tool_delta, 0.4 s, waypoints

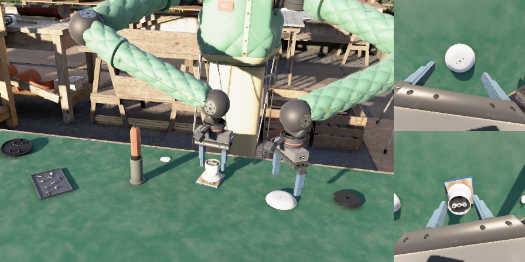R 68 610 1058, 1 100 1, -94 1 35, 60. L 281 597 950, 0 100 0, -33 0 94, 110. Base. Camera 668, 1 42 91, 100 -3 0

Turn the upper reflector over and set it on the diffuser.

R500500496500501500501 L501500505500500503500 B500499500
